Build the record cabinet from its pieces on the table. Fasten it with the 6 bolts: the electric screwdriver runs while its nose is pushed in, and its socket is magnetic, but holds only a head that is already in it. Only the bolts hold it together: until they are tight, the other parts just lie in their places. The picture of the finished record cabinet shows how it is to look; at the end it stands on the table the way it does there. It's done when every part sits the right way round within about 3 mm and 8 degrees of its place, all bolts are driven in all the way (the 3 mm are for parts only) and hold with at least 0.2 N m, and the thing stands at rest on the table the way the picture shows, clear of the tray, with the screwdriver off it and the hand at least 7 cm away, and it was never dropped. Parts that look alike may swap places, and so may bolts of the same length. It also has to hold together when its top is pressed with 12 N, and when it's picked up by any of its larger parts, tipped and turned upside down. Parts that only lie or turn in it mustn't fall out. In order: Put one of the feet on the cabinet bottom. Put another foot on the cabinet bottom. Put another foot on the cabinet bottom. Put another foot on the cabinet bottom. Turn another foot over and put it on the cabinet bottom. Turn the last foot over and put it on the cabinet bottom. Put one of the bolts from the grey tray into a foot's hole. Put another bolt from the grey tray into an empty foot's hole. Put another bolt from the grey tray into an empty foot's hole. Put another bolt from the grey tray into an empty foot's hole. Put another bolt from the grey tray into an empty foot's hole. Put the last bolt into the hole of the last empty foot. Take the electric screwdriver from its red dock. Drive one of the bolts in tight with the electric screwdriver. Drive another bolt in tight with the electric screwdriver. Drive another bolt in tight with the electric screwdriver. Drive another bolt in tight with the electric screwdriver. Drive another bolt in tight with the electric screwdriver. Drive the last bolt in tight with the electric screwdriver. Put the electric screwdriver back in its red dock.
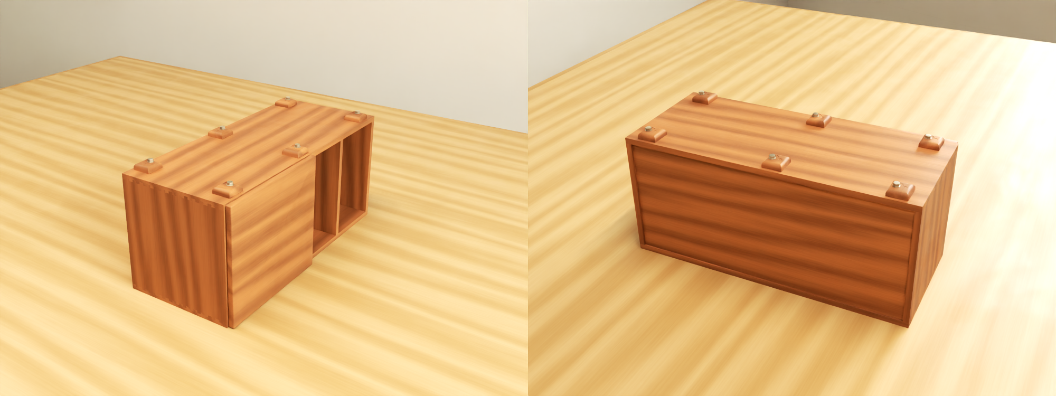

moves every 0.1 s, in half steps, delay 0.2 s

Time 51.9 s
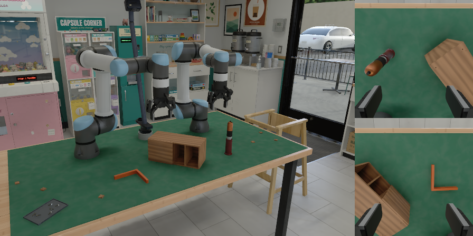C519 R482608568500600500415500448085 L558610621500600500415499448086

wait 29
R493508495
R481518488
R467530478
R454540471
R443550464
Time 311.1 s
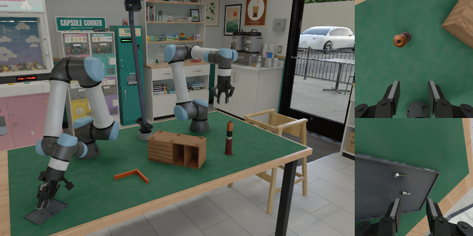C519 R362679493469583455501452412036 L568609652500600500402500480040

R500500500509452543500
R501502502510452545500
R503500501509456543500
R501500502508460542500
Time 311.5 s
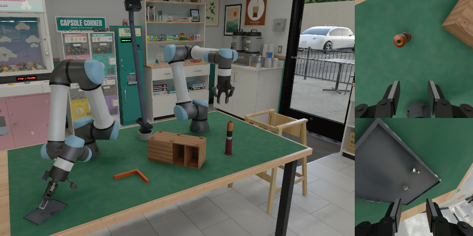C519 R362678494462576446547466419036 L568609652500600500402500480040

R501502502507466537500
R501502502508474530500
R500504500506482522500
R499510498502490512500
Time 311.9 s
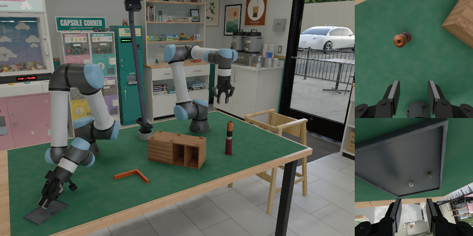C519 R362678495458567439576489436036 L568609652500600500402500480040

R499516498501496506500
hold
hold
hold
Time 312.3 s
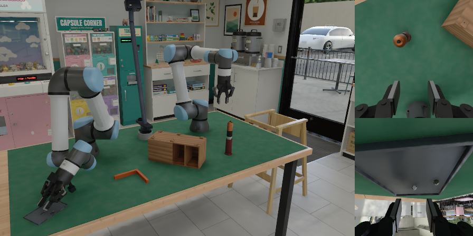C519 R362680494456564437582500443036 L568609652500600500402500480040

hold
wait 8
R500502500500500500477
R500504500500504500500
R500508500500506500500
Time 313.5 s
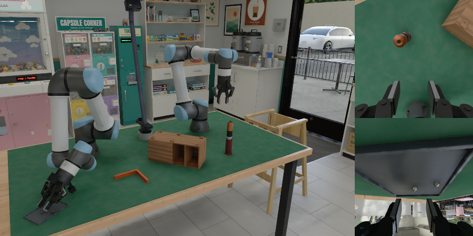C519 R362680494456564437582500443036 L568609652500600500402500480040

R499510498500506500500
R499510498500506500500
R500506500
R501506502
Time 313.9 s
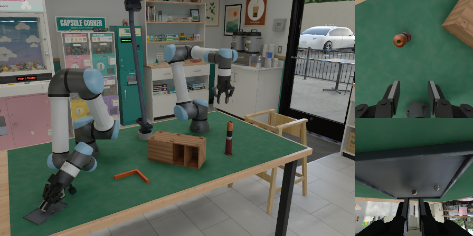C519 R362682494454564439580500440013 L568609652500600500402500480040

R500504500
R500504500
R500504500
R500506500
